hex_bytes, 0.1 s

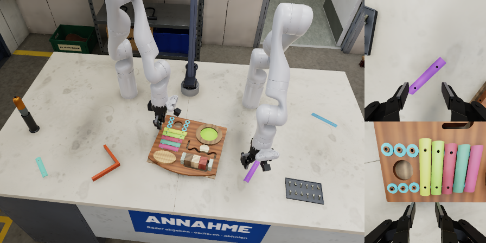R -100 1035 900, -1 100 2, -28 1 -96, 40. L 307 1047 674, 0 100 0, -99 0 -16, 64. Camera 1103, 0 75 66, 100 0 0

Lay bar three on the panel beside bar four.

8017F17D78008008008878008008008008008003F9
